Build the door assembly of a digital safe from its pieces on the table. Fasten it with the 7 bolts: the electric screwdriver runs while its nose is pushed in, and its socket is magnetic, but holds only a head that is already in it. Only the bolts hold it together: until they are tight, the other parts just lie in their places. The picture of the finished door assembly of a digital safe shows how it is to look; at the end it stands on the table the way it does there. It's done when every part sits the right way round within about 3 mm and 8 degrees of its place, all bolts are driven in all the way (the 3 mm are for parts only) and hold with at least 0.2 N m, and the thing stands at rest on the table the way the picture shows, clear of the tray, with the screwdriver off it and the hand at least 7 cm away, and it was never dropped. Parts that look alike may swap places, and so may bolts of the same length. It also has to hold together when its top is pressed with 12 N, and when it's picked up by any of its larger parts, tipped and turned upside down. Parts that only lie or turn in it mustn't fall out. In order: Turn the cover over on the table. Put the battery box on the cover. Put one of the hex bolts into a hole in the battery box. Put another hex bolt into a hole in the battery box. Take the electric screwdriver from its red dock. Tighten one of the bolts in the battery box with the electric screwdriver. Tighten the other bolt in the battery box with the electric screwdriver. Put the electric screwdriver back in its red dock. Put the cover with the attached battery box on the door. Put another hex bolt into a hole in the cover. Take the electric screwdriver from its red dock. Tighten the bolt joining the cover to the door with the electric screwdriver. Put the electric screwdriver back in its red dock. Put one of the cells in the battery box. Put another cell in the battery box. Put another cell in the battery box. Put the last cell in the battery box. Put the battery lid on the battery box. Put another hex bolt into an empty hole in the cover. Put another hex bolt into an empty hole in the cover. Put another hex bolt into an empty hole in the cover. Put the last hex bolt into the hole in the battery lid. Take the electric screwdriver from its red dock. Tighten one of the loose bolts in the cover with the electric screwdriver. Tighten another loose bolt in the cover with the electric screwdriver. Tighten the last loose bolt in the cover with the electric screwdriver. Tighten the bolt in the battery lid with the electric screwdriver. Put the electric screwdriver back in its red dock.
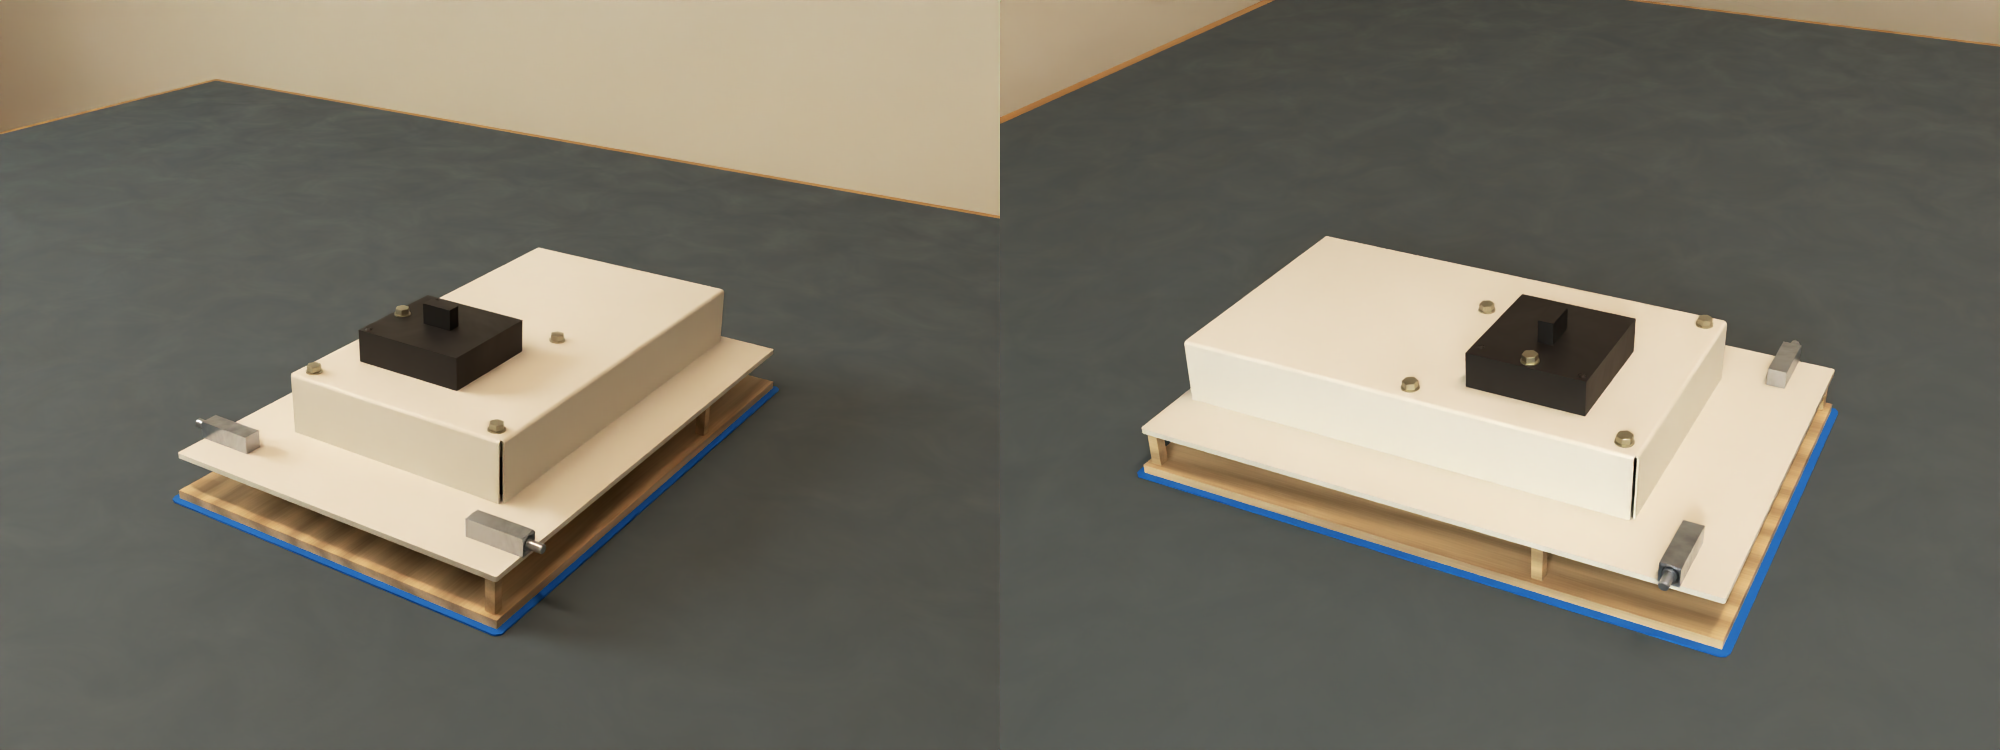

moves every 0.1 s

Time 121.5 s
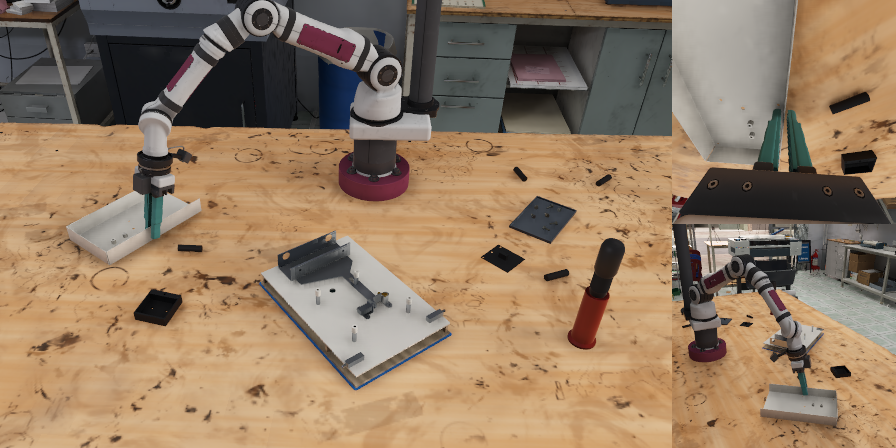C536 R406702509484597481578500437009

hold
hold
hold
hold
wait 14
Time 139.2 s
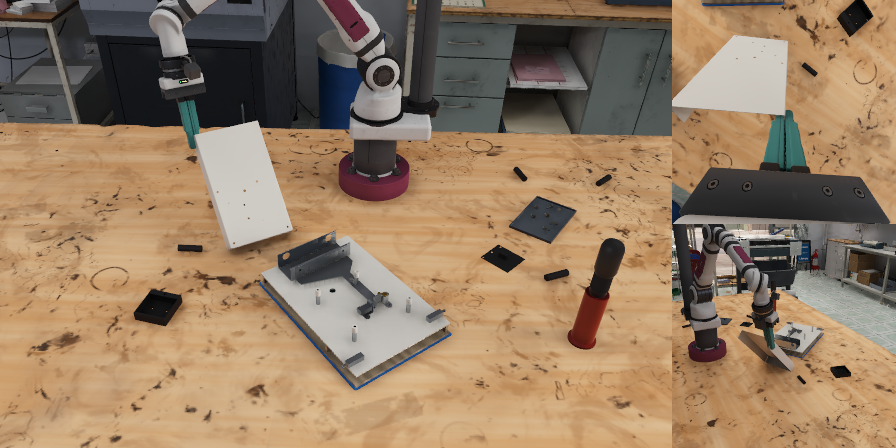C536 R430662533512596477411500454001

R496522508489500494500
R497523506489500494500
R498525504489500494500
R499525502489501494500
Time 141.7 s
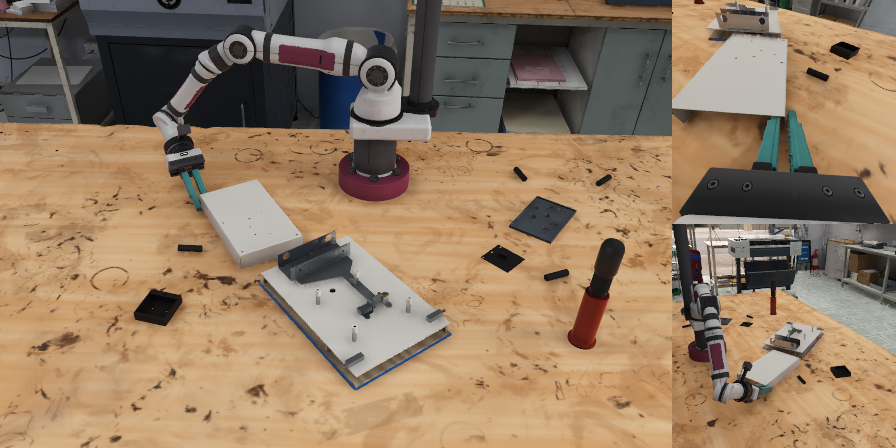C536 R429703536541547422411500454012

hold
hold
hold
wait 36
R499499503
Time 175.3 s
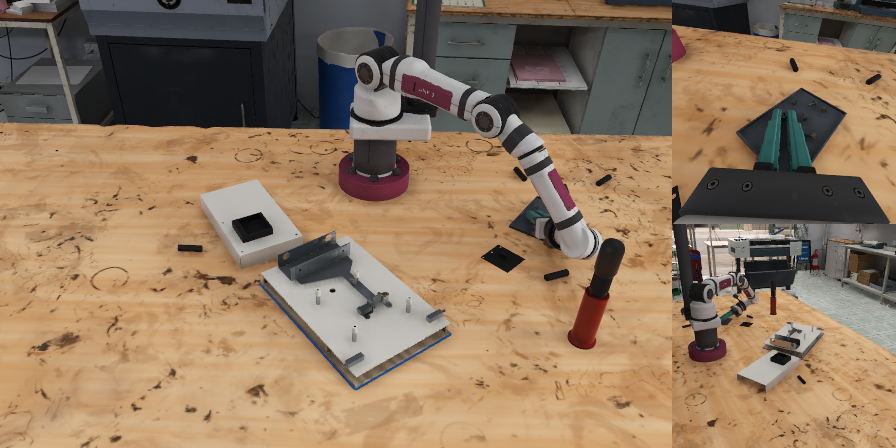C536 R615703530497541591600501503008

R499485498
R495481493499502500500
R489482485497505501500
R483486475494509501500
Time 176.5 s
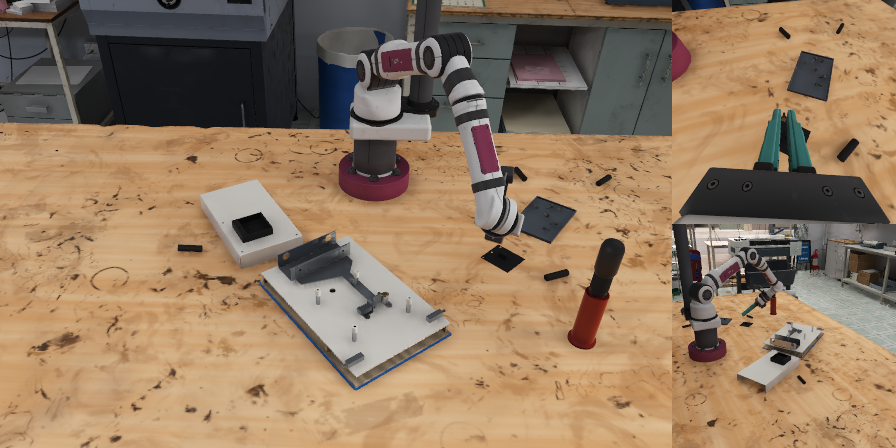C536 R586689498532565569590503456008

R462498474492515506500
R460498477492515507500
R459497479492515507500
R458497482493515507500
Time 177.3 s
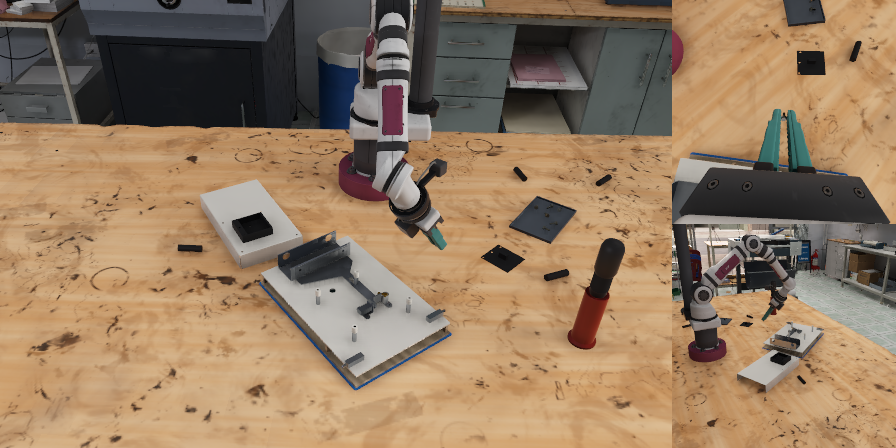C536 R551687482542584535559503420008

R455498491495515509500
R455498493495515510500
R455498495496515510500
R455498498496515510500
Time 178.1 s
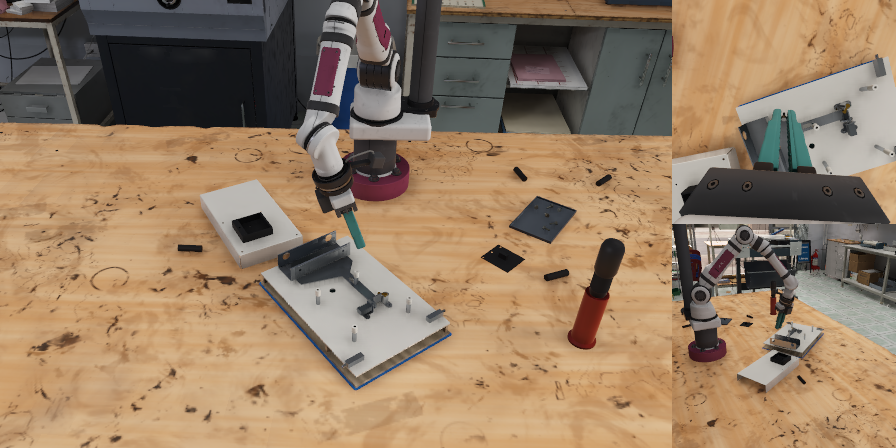C536 R512685481529596508517503401008

R455498509499515511500
R456499511500516511500
R457499514500516511500
R458499517501515511500
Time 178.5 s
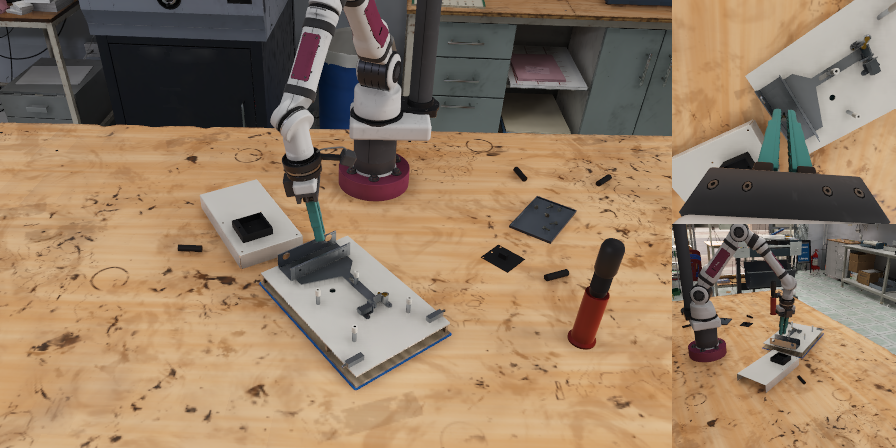C536 R493684487515599501493503400008

R459499519501515511500
R460499520502515511500
R460500522502516510500
R461501525503516510500
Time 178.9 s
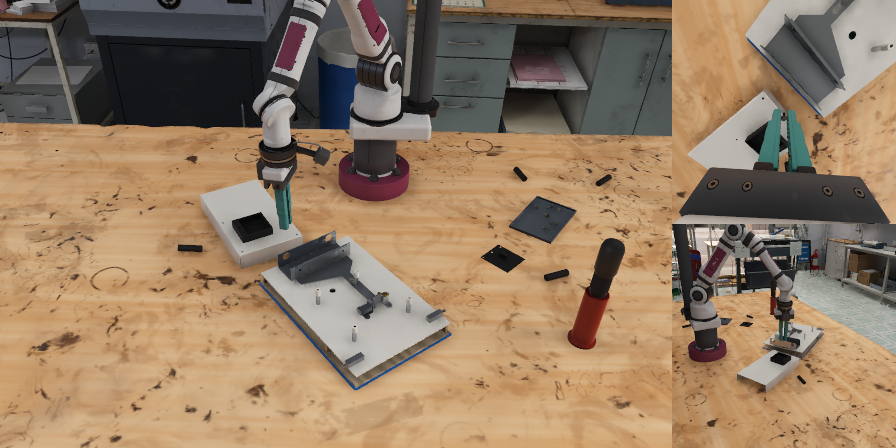C536 R476683496502600501470502405008

R463502526504515511500
R466503526504514510500
R470505526503513508500
R478509520503509506500
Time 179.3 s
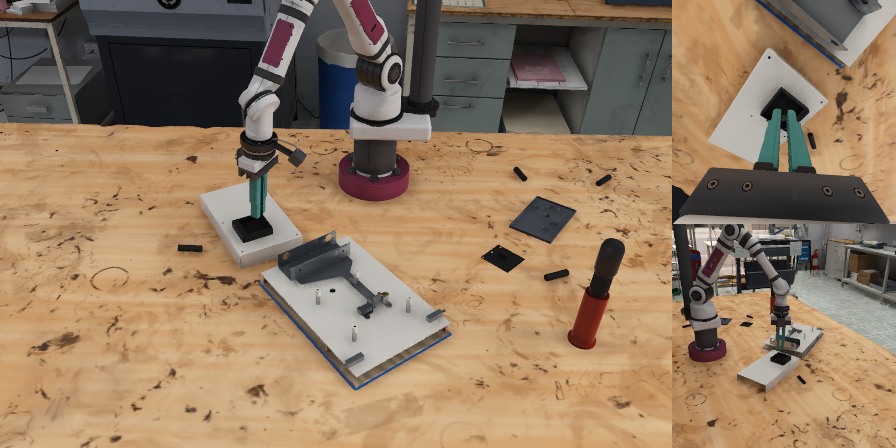C536 R462685507490599506451500413008

R486513513503506505500
R492515506
R497514501
R499509499
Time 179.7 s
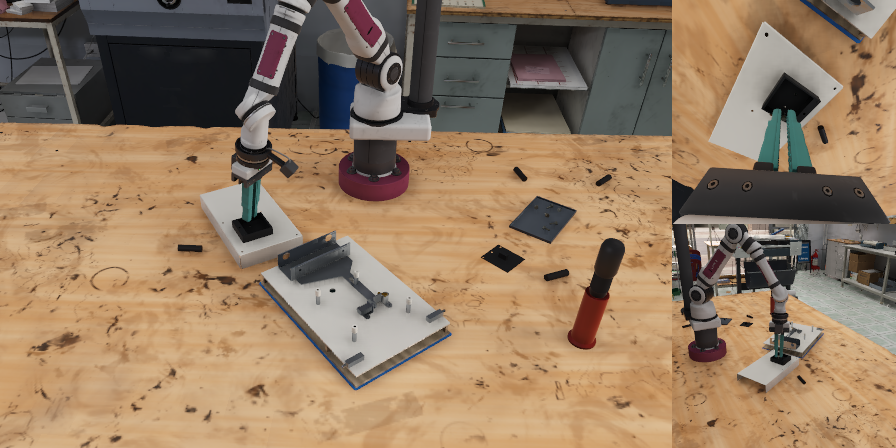C536 R458690511487599509446501416008

R500504499
hold
hold
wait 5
R500501500
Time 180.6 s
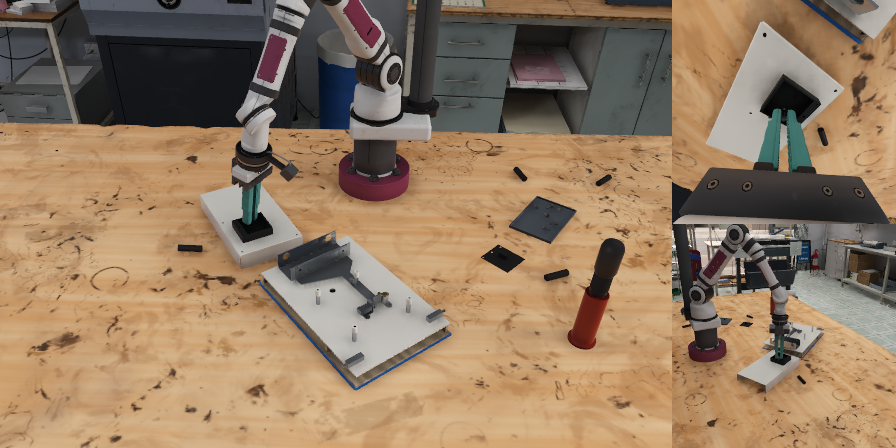C536 R458691510487599509446500416008

R500502500
R500502500
R500503500
R500503500
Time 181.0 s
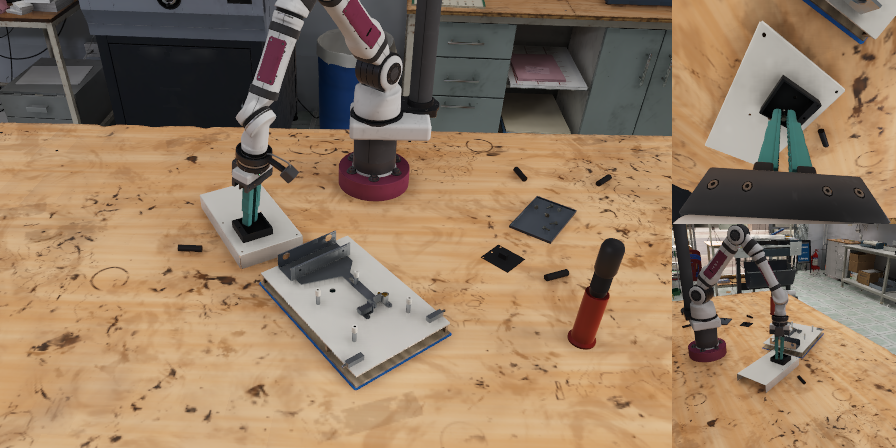C536 R458693510487599509446501416008

R500503500
hold
hold
R500501500
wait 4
R500500500
R501499500
R501498500
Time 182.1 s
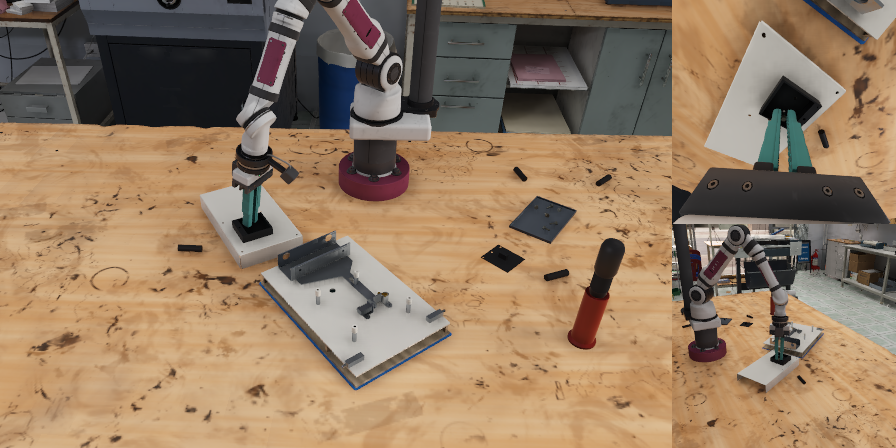C536 R458693510487599509446500416008

hold
R502500499
R502501499
R501502499
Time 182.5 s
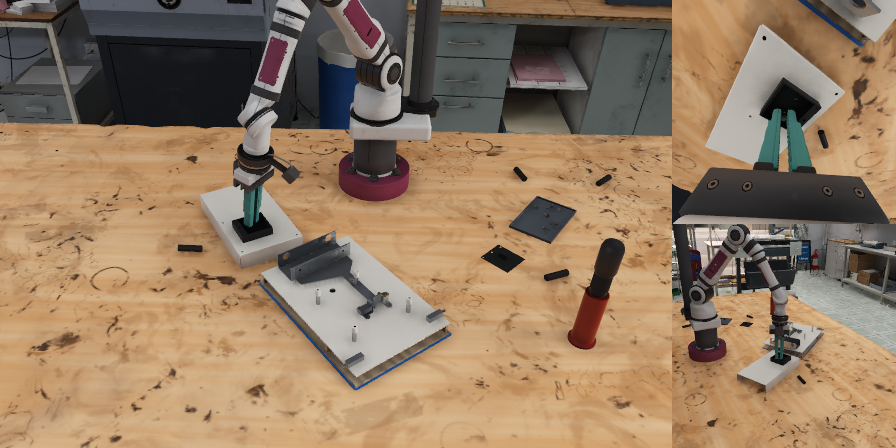C536 R459693510486599509446500416008

R500503500
R499503500
hold
hold
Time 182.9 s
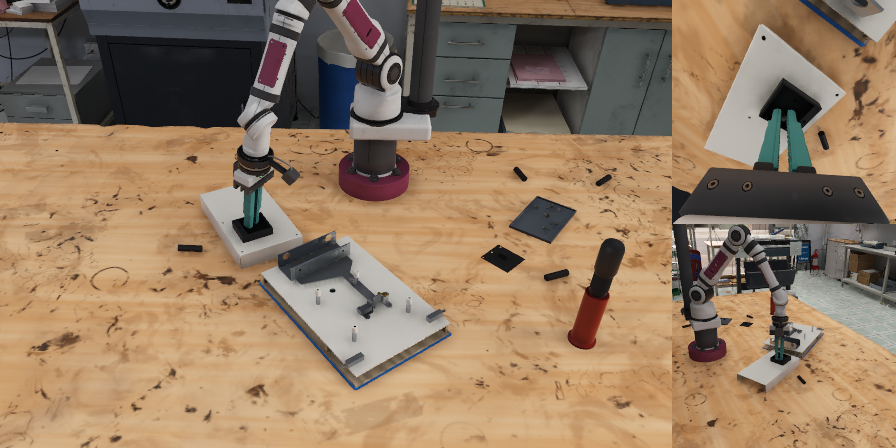C536 R459694510487599509446501416008

hold
R500500500
hold
R500500500499500499500
R500500500498500498500
R500500500498500498500
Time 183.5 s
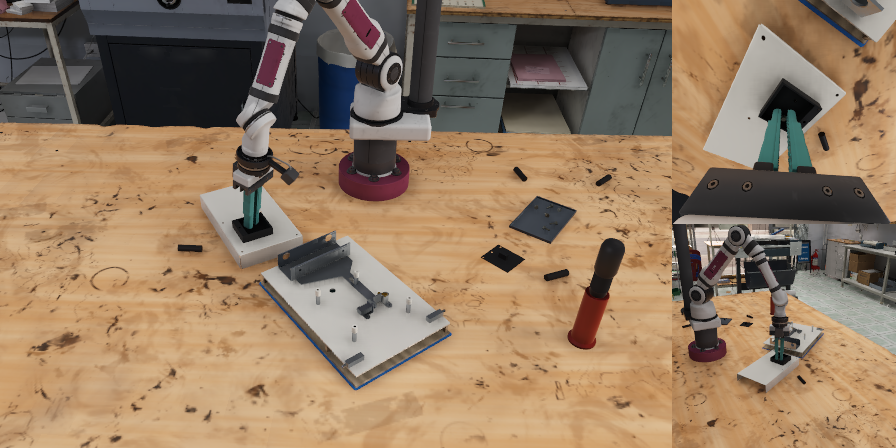C536 R459694510488599508446500416008

hold
R500499500500500499500
hold
hold
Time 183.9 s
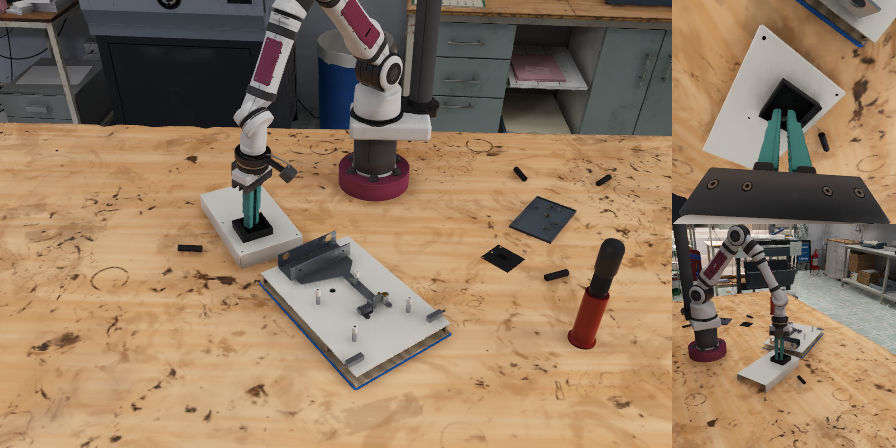C536 R459694510490599507446500416008

hold
R500501500
R500502500
R500502500
R500502500
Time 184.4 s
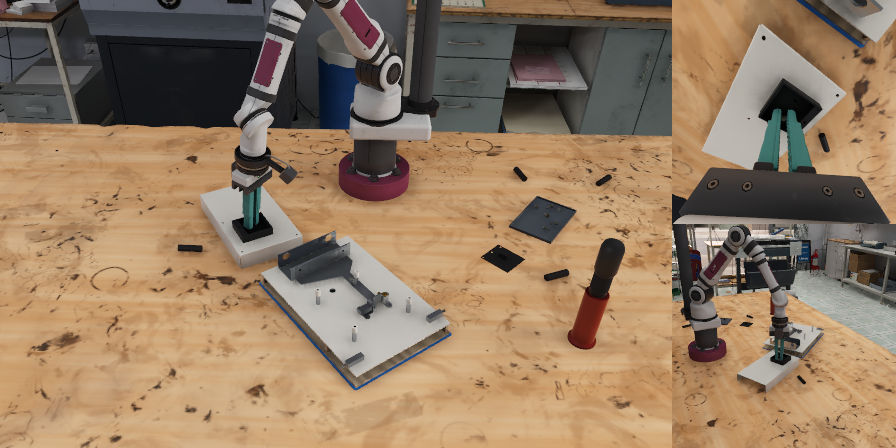C536 R459694510490599507446500416008

R500502500
R500502500
R500502500
hold
hold
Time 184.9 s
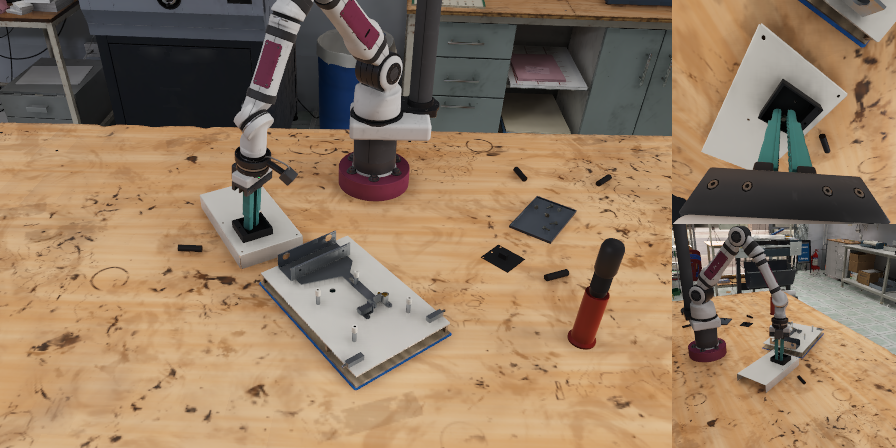C536 R459695510489599507446500416008

hold
hold
R500502500500500500515
R500502500500500500507
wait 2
R500501500
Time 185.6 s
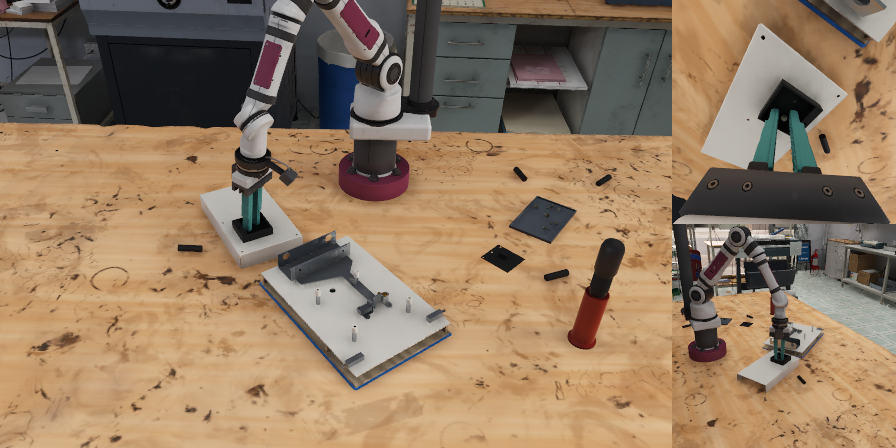C536 R459695510489599507446500416015

hold
hold
hold
hold
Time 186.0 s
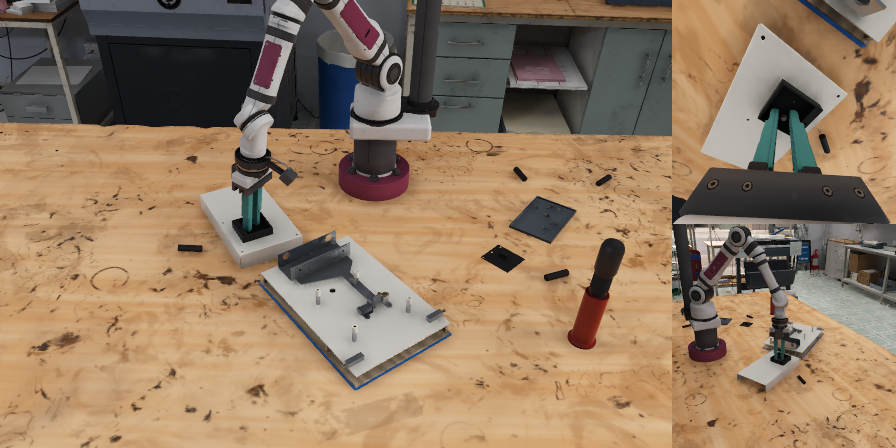C536 R459695510489599507446500416015

hold
hold
hold
hold
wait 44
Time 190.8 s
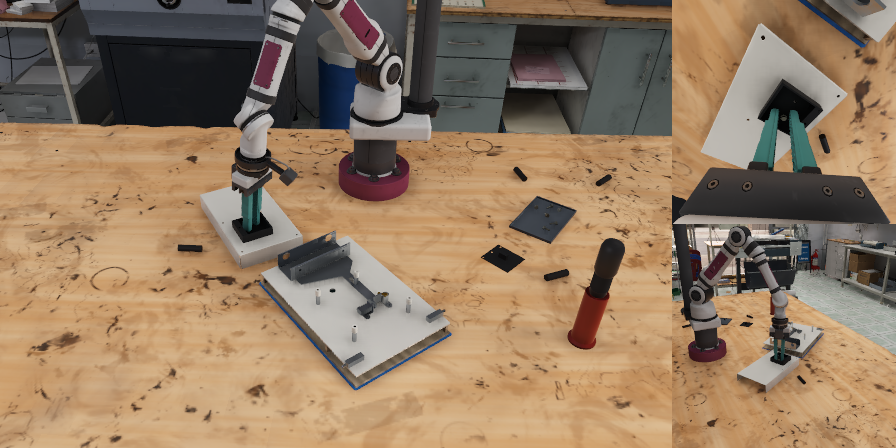C536 R459695510489599507446500416015

R500496500
R500487500
R501479499
R502474498
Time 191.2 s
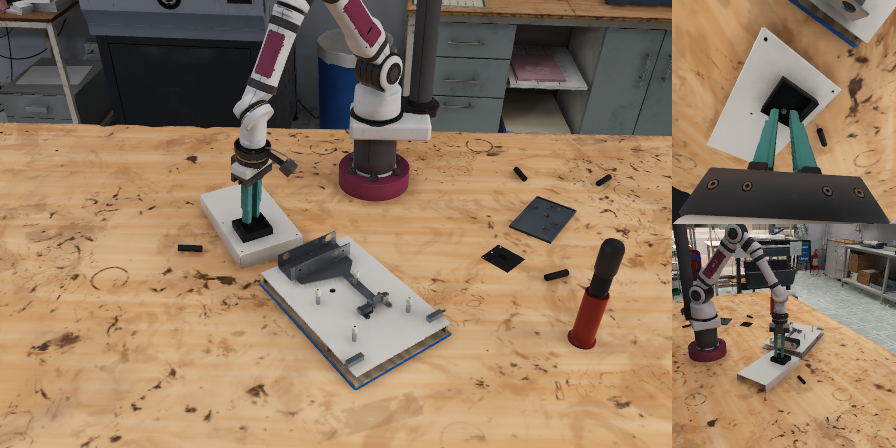C536 R459689510489599507446500416015

R508477492499497498500
R518486483497493496500
R528493475495490494500
R536496471495488492500
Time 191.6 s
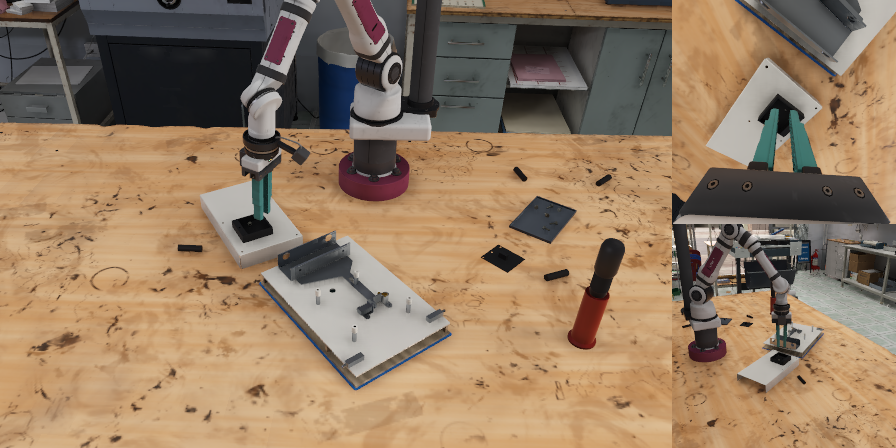C536 R468683502495600501456499410015

R541497471495486490500
R544498472494485489500
R546500474495486489500
R548501476496486489500
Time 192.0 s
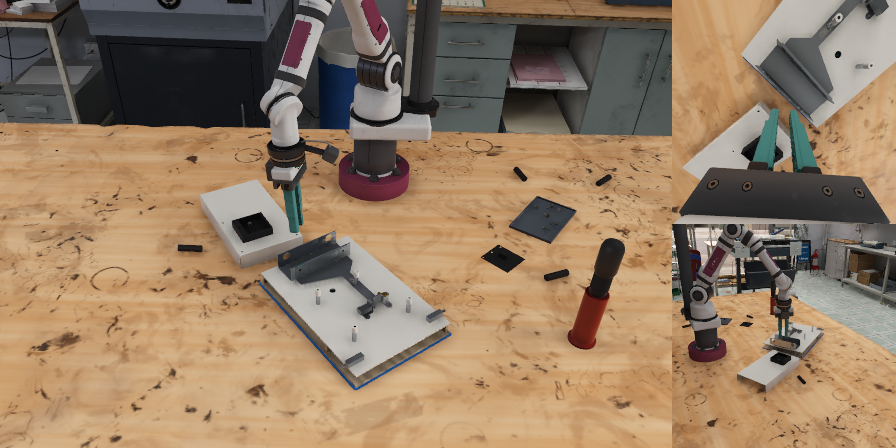C536 R486682490509600496475498403015

R550502478496485488504
R552502481496485488500
R553503485497486488500
R555503489498486488500
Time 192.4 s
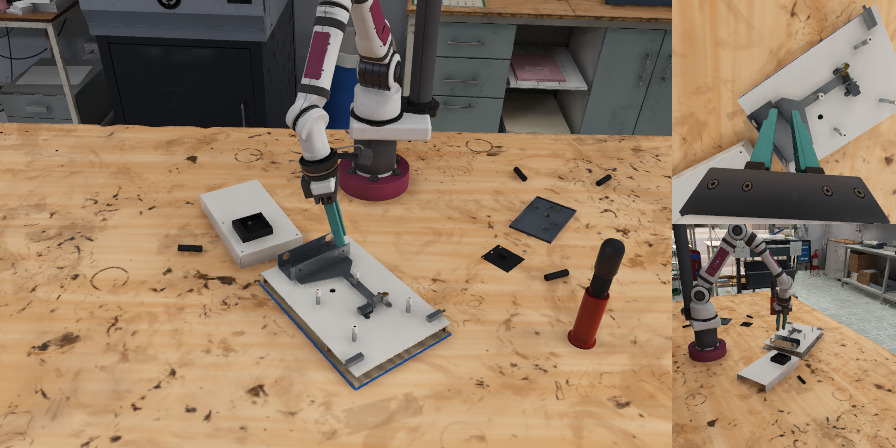C536 R508684482525597496496497400019

R554503493499485488500
R553504495499485488500
R553504498500486487500
R553504501501486488500
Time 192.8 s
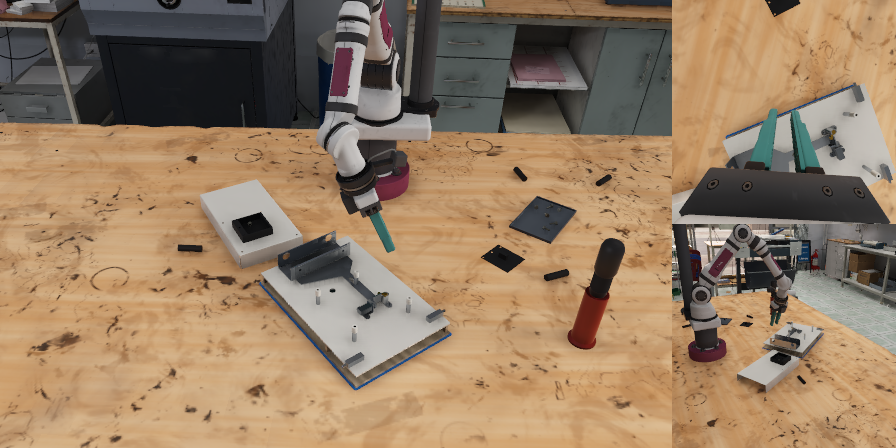C536 R531685480540591503517496401019

R553503505502486488500
R554503508502486488500
R553502511503486489500
R551502513504486489500
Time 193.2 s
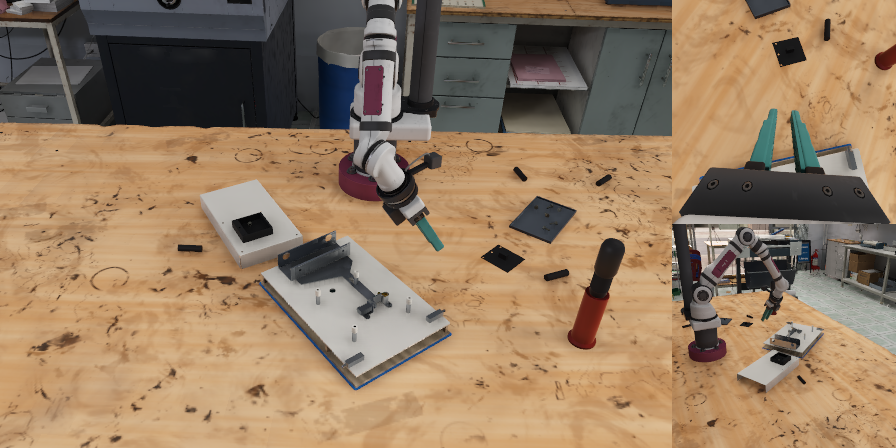C536 R551687483550585514534496406019

R549503516504486489500
R549503519505486489500
R548503522506486490500
R547504524506486490500
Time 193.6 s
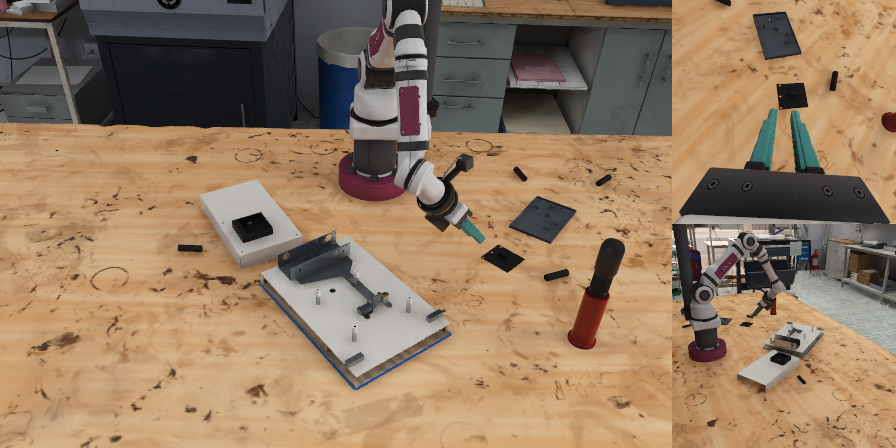C536 R575688491557575534554496416019

R545505527507487491500
R542505530507487492500
R540505533507487492500
R537505535508487492500
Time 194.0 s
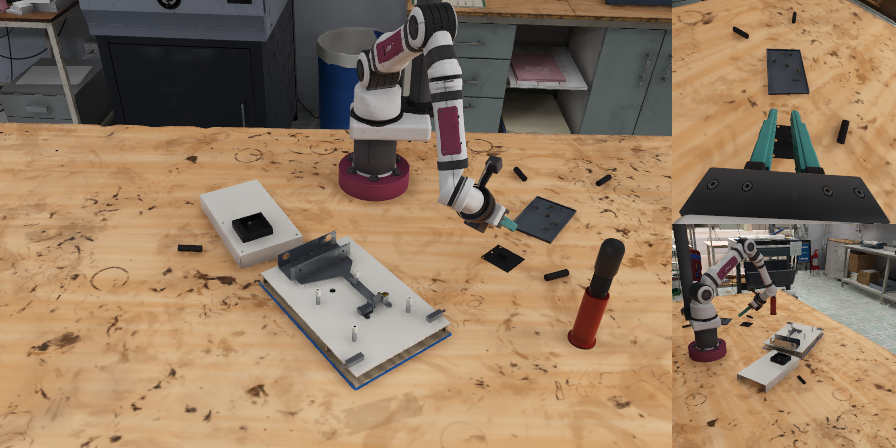C536 R593690504556564552570497428019

R536505537509487493500
R536505540509487494500
R534507542509487494500
R531510543509487494500
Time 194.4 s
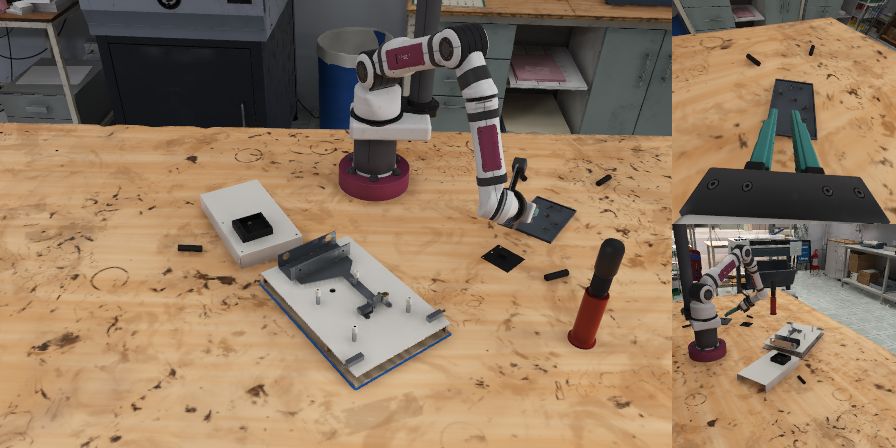C536 R607693519550553568581499441019

R526511541508488495500
R520511536507490497500
R515509527506493498500
R510506518504496498500
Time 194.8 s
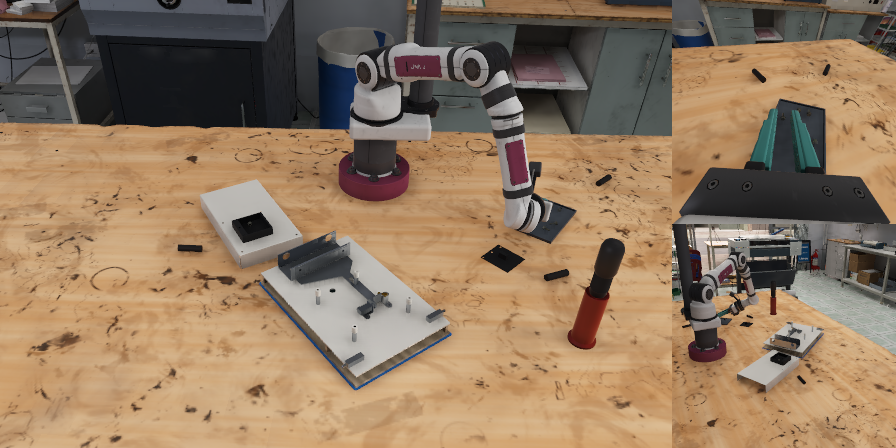C536 R617697535540542581589500455019

R505503510502498499500
R502501505501499499500
hold
R500500500500500500500
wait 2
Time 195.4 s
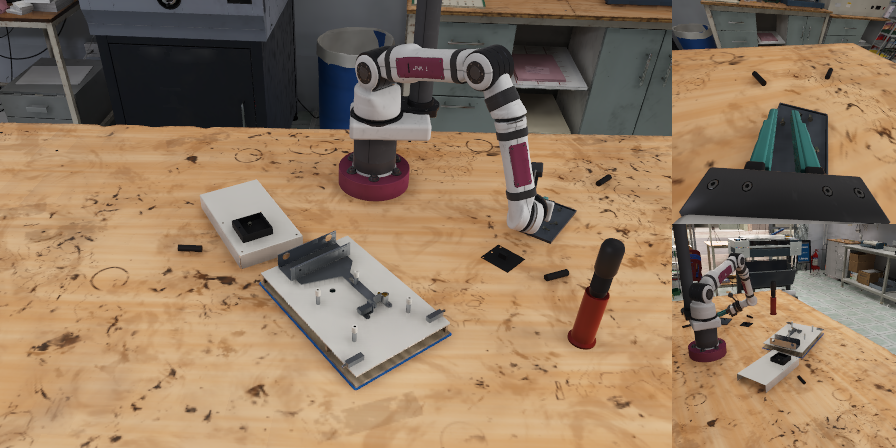C536 R618698536540541582590500457019

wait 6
R500501501500500500494
R501505502
R501508504
R501508504500501500500
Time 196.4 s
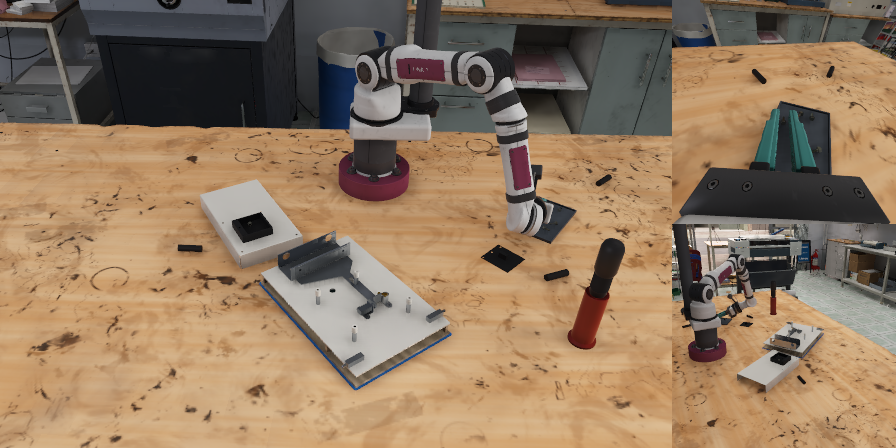C536 R618699537540541582590500457013

R501506502
R501506501
R501506501
R500505501
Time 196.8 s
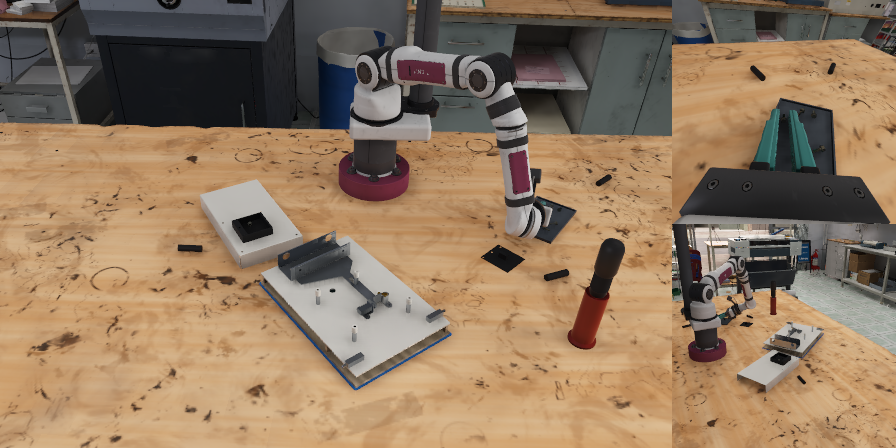C536 R618702538540541582590500456013

R500504500
R500503500
R500503500
R500503500499500500494
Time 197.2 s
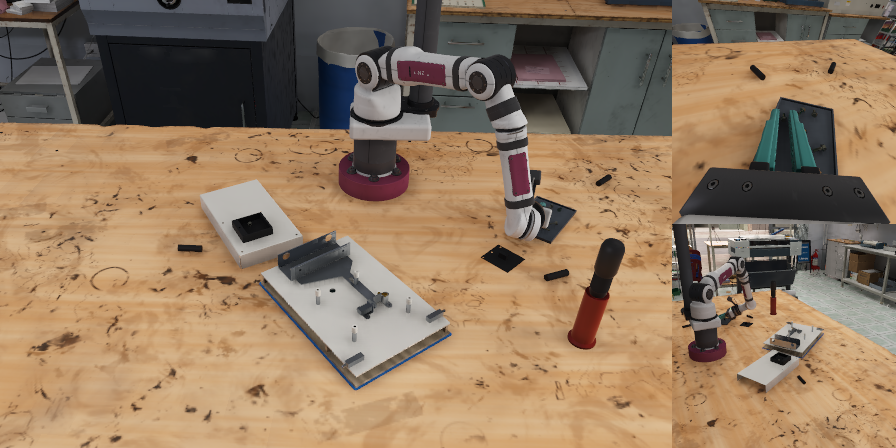C536 R618703538540540582590501456014

hold
hold
R502503499499501500497
hold
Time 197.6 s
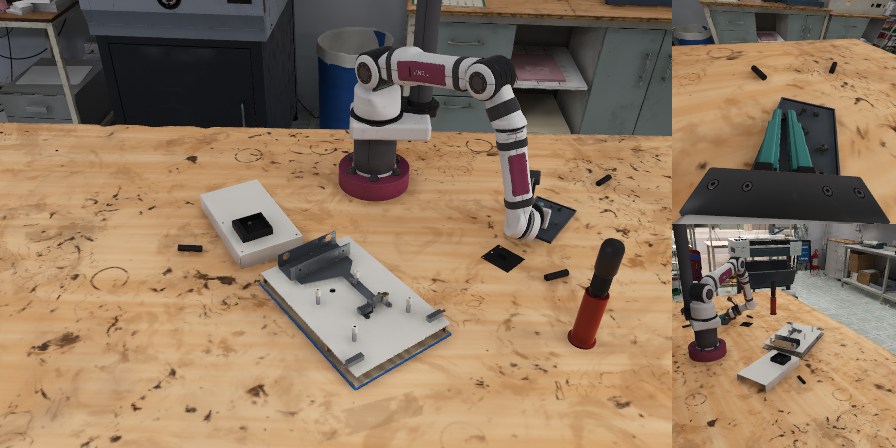C536 R618703538540540583590502456008

R502503499499501499497
R502503499498500499497
R502503499498500499497
R502503499498501499497
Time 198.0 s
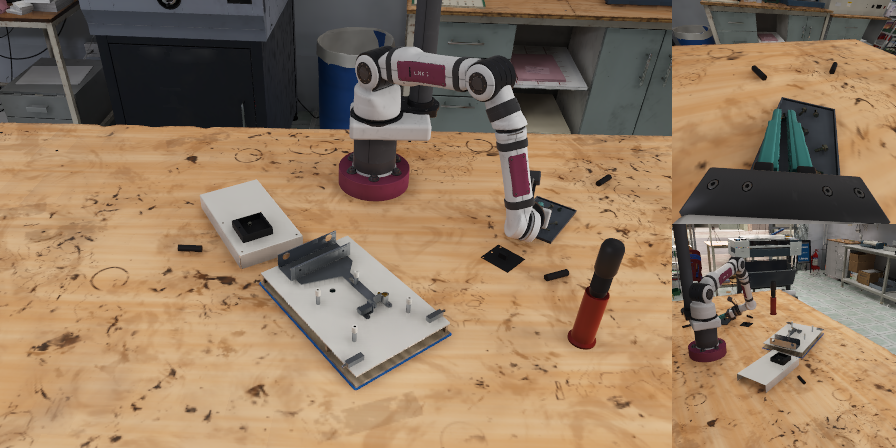C536 R618703538539540583590501456008

hold
R502503499498501500497
R502503499498501500497
R502503499498501499497
hold
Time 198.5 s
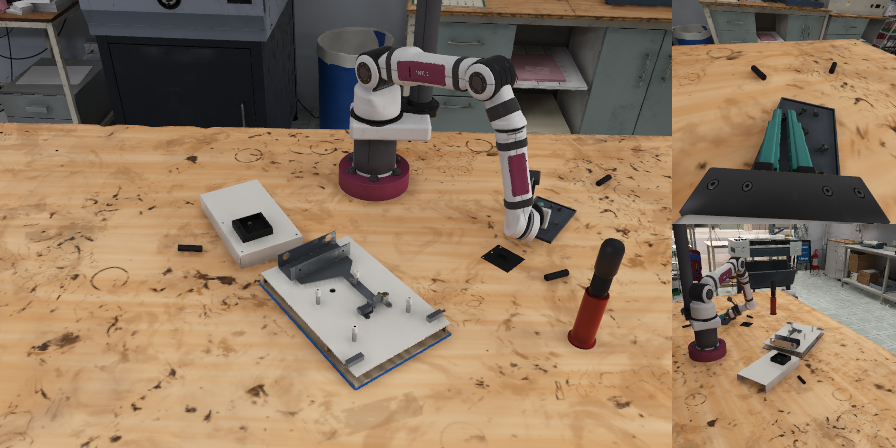C536 R618703538540540583590501456008

hold
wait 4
R502503499499500500497
R502503499499500500497
R502503499498501499497
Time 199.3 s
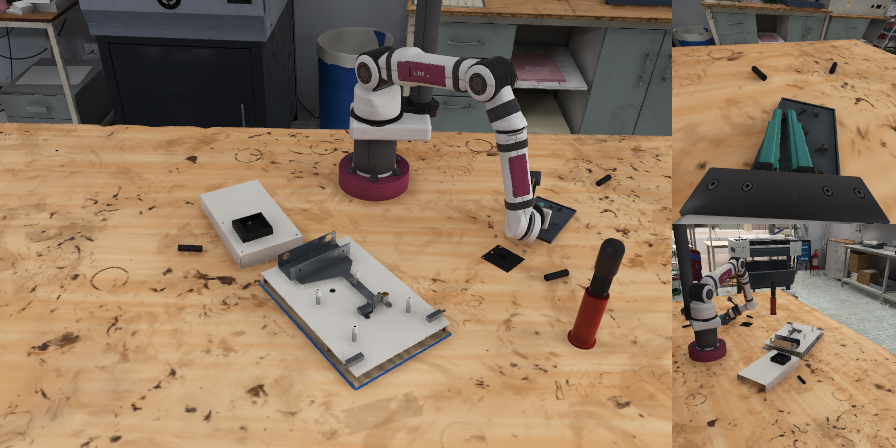C536 R618703538539539583590502456008

hold
hold
R502502499
R502496499
R502488499
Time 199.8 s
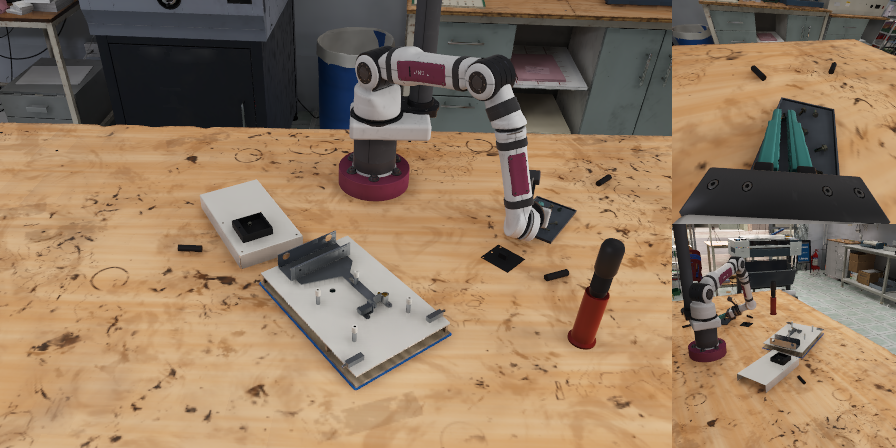C536 R618702538541540582590500456008

R497482493498500498497
R491480484497499496497
R483482474495498494497
R477485465493497492497
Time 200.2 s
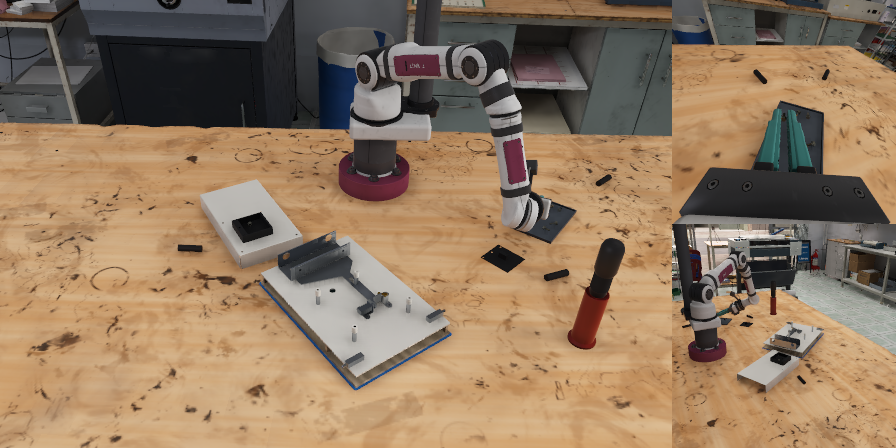C536 R615694532542542580590493456008

R473489461492497491497
R470491461491497491500
R468493463490497492500
R466493465489497492500
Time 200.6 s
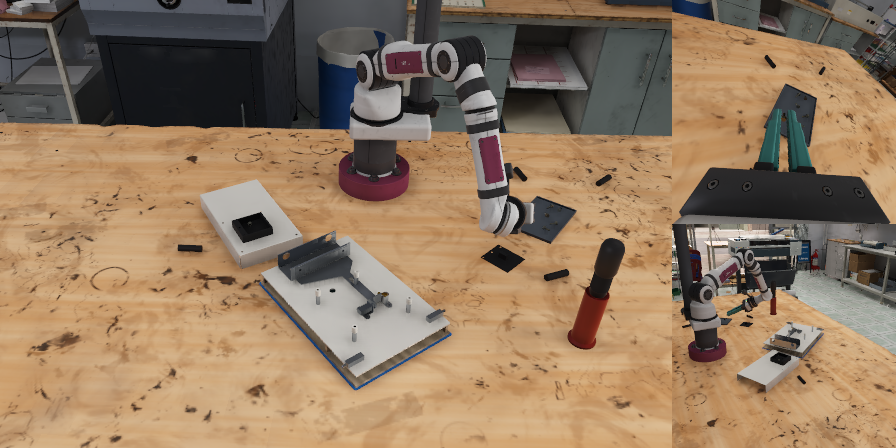C536 R602690515545547576589476462008

R463494466488497493500
R461494466488497493500
R459495468488497494500
R458496470487496495500
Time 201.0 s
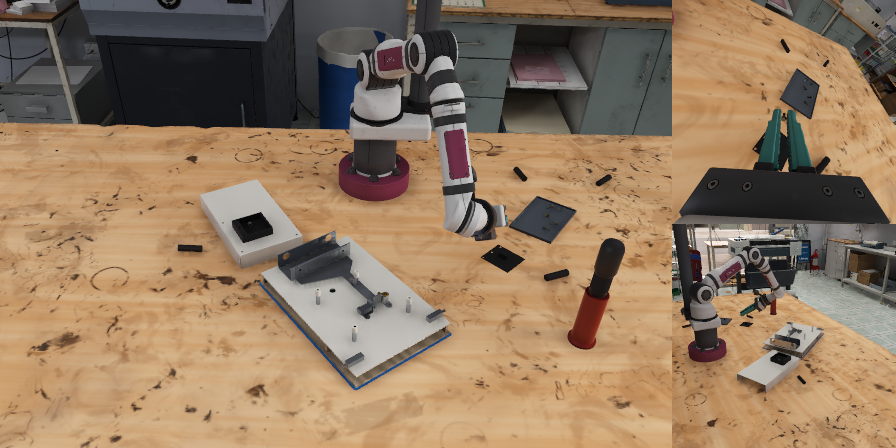C536 R588687502548554569587462469008

R457498473486496496500
R455499476486497497500
R453498479486497497500
R452498481486497498500
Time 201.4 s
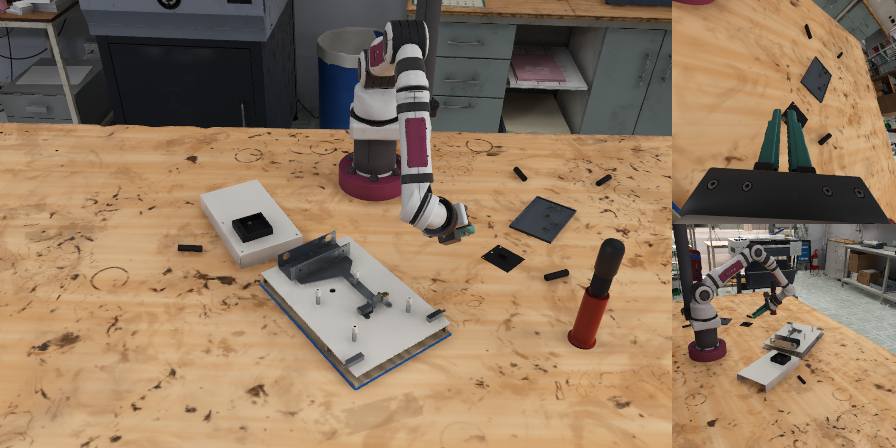C536 R567686490550565558585450483008

R451498483486497500500
R451498484485496501500
R450499487485496501500
R450500491486497502500
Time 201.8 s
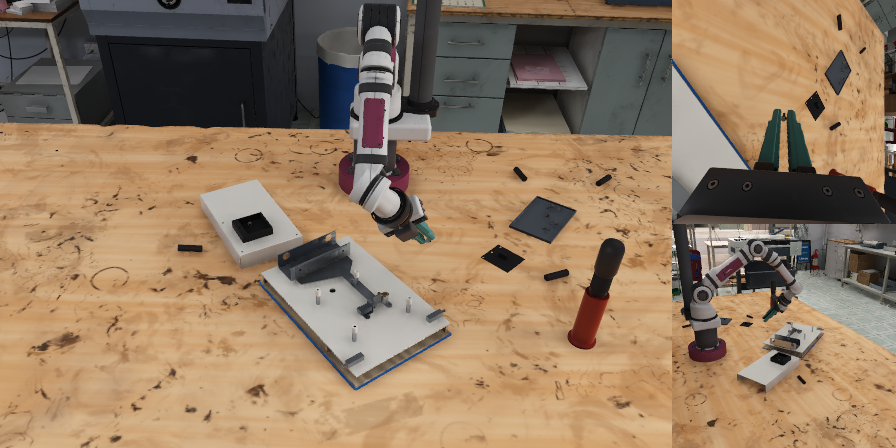C536 R546685484548576545585447498008

R449499494486497503500
R447499496486497504500
R447498499486496505500
R447498501486496506500
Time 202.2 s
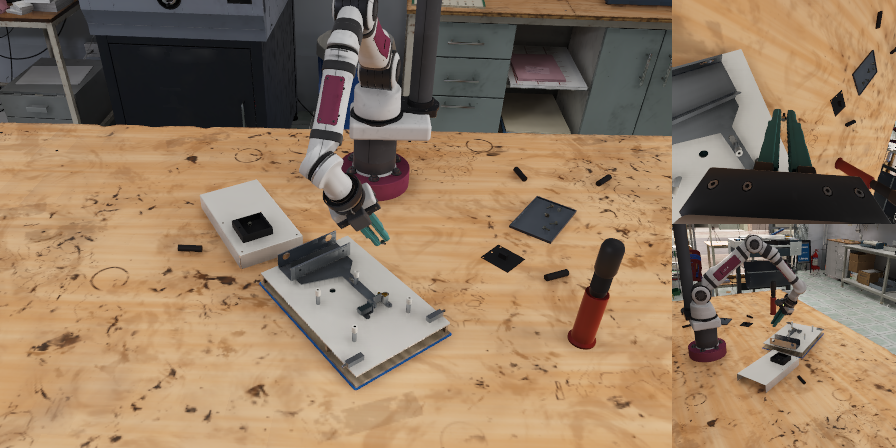C536 R524684482543585529587452512008

R448498503487497507500
R449497505487497507500
R449498508488497508500
R449500511488497509500
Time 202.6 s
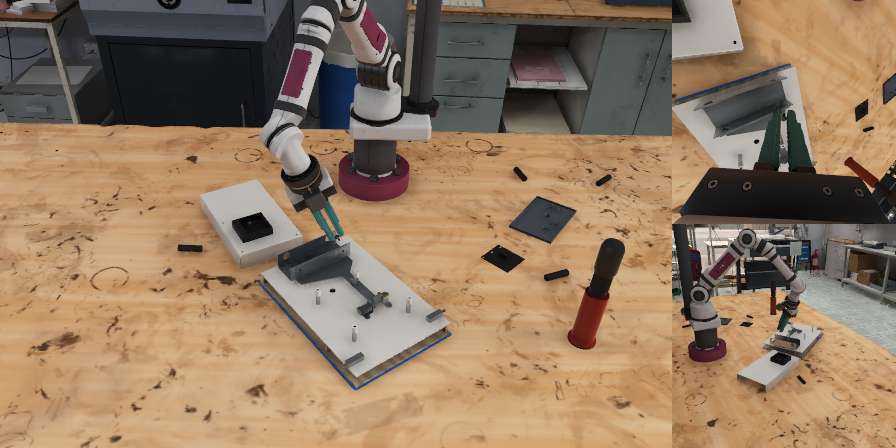C536 R502683485534593513590463523008

R449501515489497510500
R450502518490497511497
R451504521490497512500
R452505523490497512497
